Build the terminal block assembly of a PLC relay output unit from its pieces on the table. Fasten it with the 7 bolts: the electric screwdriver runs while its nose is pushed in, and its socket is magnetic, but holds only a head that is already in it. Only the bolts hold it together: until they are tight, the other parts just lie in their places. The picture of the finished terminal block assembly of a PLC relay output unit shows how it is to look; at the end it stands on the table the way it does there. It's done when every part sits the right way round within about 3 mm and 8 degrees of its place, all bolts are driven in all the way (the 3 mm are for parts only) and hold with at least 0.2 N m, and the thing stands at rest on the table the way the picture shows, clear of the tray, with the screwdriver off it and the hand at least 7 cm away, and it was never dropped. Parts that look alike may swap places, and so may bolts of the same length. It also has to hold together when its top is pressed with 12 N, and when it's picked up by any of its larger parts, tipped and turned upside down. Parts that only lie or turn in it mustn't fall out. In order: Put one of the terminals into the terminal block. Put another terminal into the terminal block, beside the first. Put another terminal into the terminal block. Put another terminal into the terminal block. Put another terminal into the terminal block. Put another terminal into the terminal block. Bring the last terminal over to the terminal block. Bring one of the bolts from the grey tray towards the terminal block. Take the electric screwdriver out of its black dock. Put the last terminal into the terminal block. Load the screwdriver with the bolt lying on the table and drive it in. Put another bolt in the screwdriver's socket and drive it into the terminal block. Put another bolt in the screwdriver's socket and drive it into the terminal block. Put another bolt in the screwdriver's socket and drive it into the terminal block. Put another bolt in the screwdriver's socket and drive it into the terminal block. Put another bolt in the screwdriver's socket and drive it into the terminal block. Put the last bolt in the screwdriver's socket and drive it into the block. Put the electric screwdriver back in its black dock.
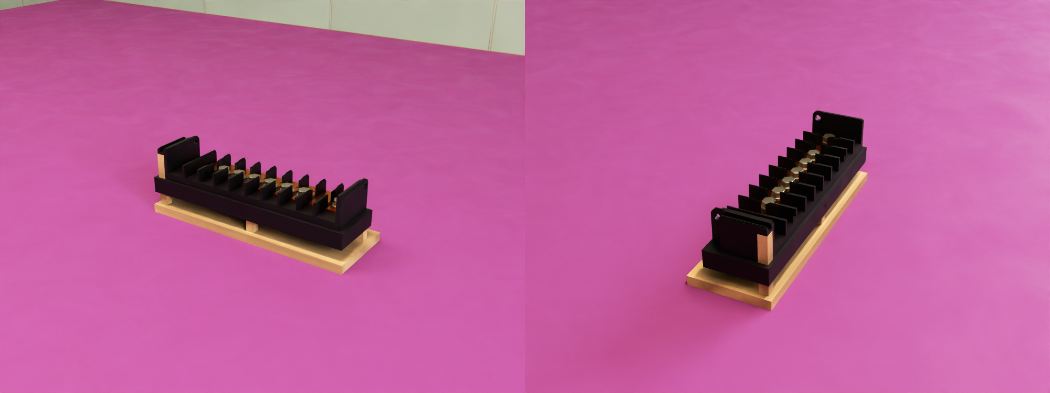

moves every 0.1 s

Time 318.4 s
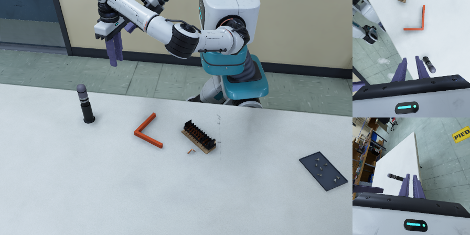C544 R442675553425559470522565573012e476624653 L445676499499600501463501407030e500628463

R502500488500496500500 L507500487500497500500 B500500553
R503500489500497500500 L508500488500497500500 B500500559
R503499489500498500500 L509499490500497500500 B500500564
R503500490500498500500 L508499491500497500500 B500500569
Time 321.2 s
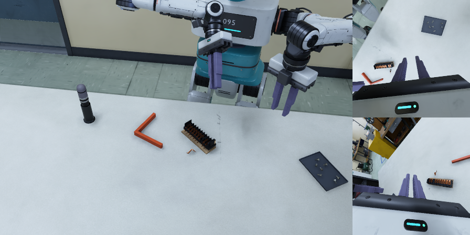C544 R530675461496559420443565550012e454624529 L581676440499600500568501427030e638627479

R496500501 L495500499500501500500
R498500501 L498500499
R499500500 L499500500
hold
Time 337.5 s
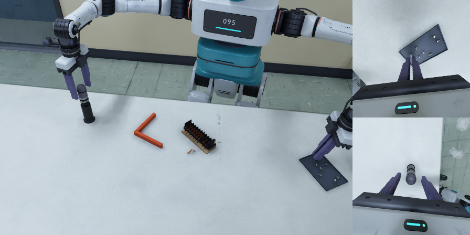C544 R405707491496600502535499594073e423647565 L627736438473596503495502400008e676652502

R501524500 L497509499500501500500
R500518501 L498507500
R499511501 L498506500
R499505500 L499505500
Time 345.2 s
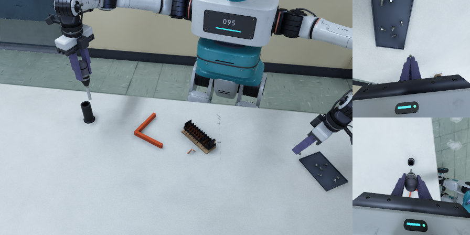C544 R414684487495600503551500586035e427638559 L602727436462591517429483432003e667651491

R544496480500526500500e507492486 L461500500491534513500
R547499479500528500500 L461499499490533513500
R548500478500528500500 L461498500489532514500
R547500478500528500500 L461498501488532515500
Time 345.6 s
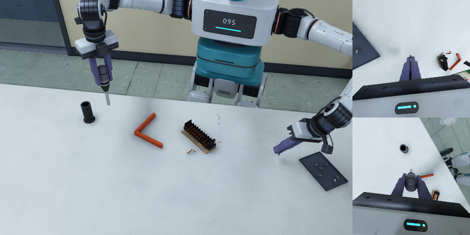C544 R433683478497600505581500558035e431635551 L582726436456586525411460479003e658653483

R547500477499528500500 L461499500488532516500
R547501477499528500500 L462500500487531517500
R545501477500528500500e520492476 L462499499486530517500
R544500477499528499500 L463498499486529518500
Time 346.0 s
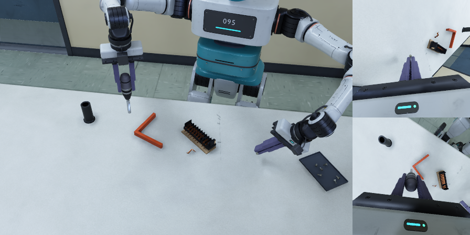C544 R453684468498600506598501519035e439632540 L564725437449580532426440530003e648658477

R545499478499528500500 L462498501485529519500e475511488
R547501479500528500500 L462499502484528519500
R547501479500528500500 L463500501484527519500
R546501479499528500500 L464500500484526520500
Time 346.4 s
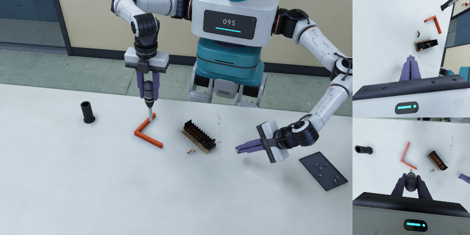C544 R474685459501600506597500476035e451630529 L546723439443572539467436569003e636664472

R547501479499528500500 L463500500483525521500
R548501479499528500500 L463500500482525522500
R544503481499526500500 L463500500481524522500
R537504484499523500500 L462498501481522523500
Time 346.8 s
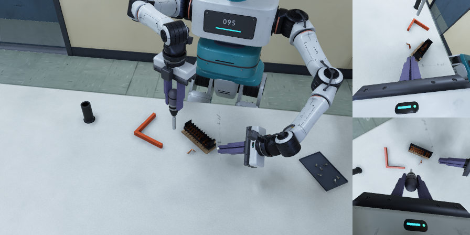C544 R494686451503600504579500438035e467629519 L531722441436563544516455588003e622672470

R529505488499518500500 L462497502482521522500
R522507491500513500500 L464498503483519521500
R512507495500507500500 L466499505485515518500
R505507498 L469500508489510513500
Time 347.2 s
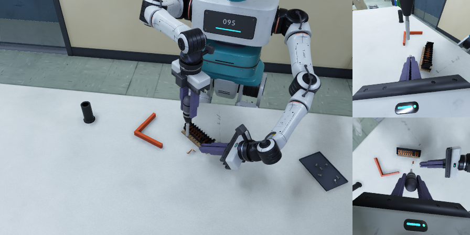C544 R504689447503600503564500423035e476631514 L516721444431554549551488585003e604677470

R501505500499501500500 L475499509493506507500
R500504500 L482499509497503503500
R500502500500500500500 L488499507
R500501500 L493500505500500501500
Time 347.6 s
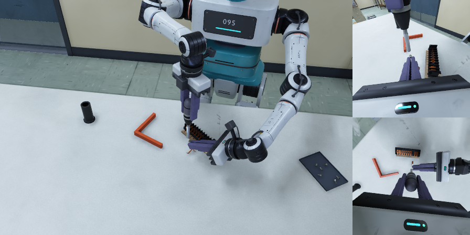C544 R505691447503600502563500423035e475632514 L508721447431552550557497582003e599678471

L497500502
hold
hold
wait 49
R500500500
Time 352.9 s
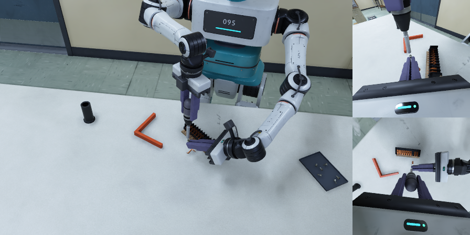C544 R505692447503600503563500423035e475632514 L507721448430552550557498582003e599678471

R501502500
R501504500e500498500
R501505500
R501505500
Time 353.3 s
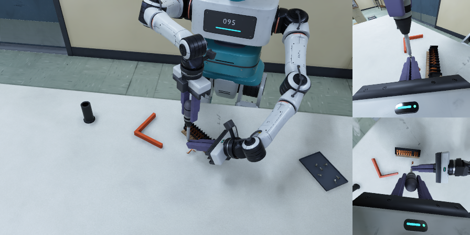C544 R505693447503600503564500423035e475632514 L507721448430552550557498582003e599678471

R500504500
R500502501500499500500
R500502501500495500500
R500502501501489500500
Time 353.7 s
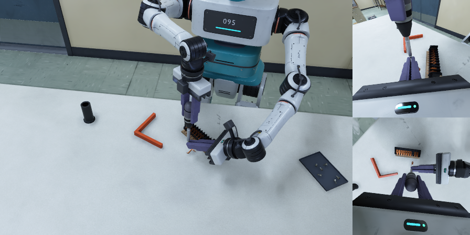C544 R505695447503600503566500425035e474632514 L507721448430552550557498582003e599678471

R500501500501480500500 L500498500
R500501500501473500500
R500501500500471500500
R500502500500470500500
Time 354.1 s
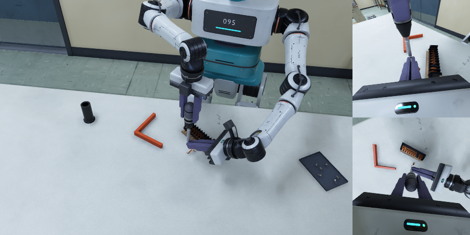C544 R505695446502600504589500454035e475634514 L507721448430552550557498582003e599678471

R500502500500470500500
R500502500501470500500
R500502501501470500500
R500502501500470500500
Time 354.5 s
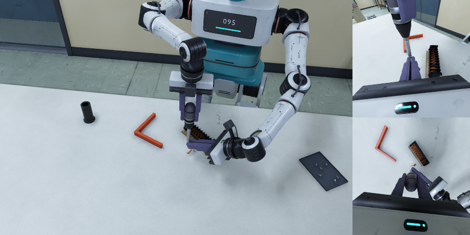C544 R505695445499600505600501499035e474635513 L507721448430552549557498582003e599678471

R499501501500470500500
R499502500501470500500
R499502501501470500500
R499502501500470500500
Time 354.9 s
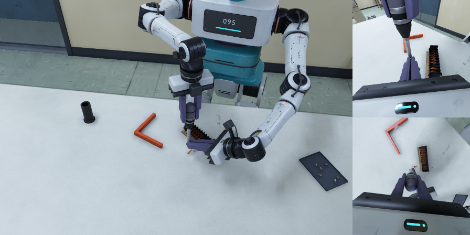C544 R506695445498600504590500544035e474636513 L507721448430552549557498582003e599678471

R499502501500470500500
R498502501501470500500
R499502501501470500500
R500502500500470500500
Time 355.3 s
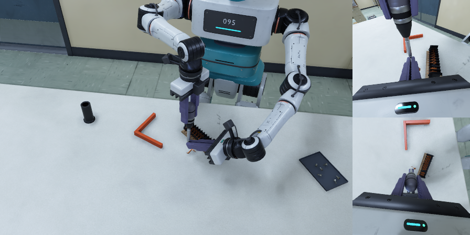C544 R506695444497600503560500580035e473637513 L507721448430552549557498582003e599678471

R500502500500470501500
R499502500500470500500
R499502500500470500500
R499501500500474500500
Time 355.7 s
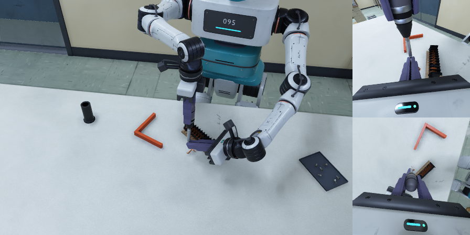C544 R507695445496600501518500598035e473637513 L507721448430552549557498582003e599678471

R500501500500483500500
R500501499499492500500
R500501499499497500500
hold
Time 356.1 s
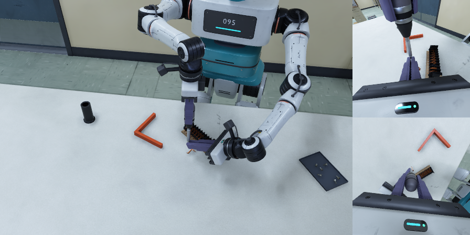C544 R507695445495600500501500600035e473638513 L507721448430552549557498582003e599678471

hold
hold
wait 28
R501499499
R501498498
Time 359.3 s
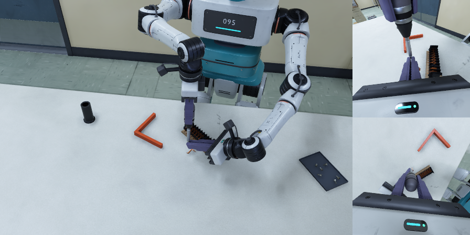C544 R507695445495600500501500600035e473638513 L507721448430552549557498582003e599678471

hold
R501500498499501500500 L500500501500500500500
R501501499499504500500 L500500501
R501502499499509500500
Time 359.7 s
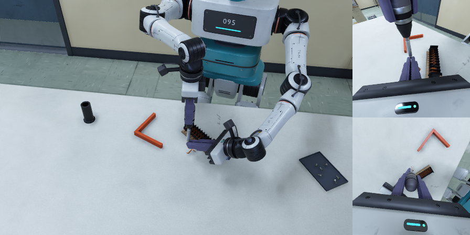C544 R507695444494600501504499600035e475638512 L507721448430552549556498583003e599678471

R500502500499518499500
R500502500499527499500
R501501500499530500500
R501501500499530500500
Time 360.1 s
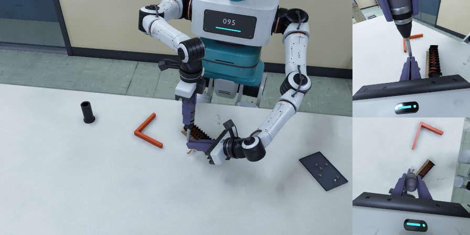C544 R507696444495600503539499592035e474637513 L507721448430552549557498582002e599678471

R501501500499530500500
R500500500499530500500
R501500500499531500500
R501501500499531500500
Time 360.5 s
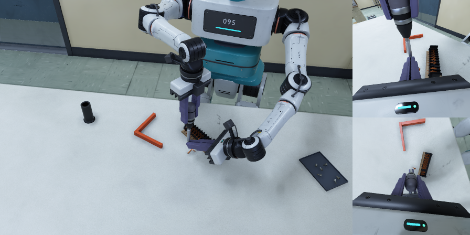C544 R506695445496600504576500565035e474637513 L507721448430552549557498582002e599678471

R500501500499530500500e500496502
R500501499499530500500
R501501499499530500500
R500501499500530500500
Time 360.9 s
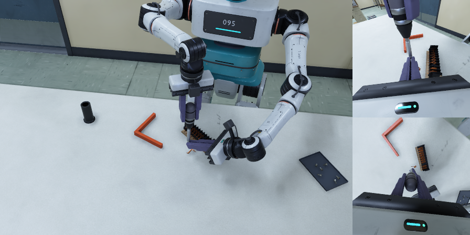C544 R506696445499600505597500524035e474635513 L507721448430552549556498582003e599678471

R500501500500530500500
R500501500499530501500
R500501500499530501500
R500501500500530500500
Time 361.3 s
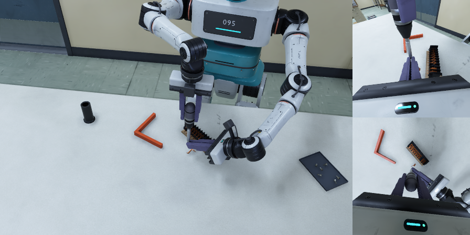C544 R505696446501600505597501478035e475635513 L507721448430552549557498582003e599678471

R500501500500530500500
R501501500500530500500
R501500500500530500500
R501500500500528500500
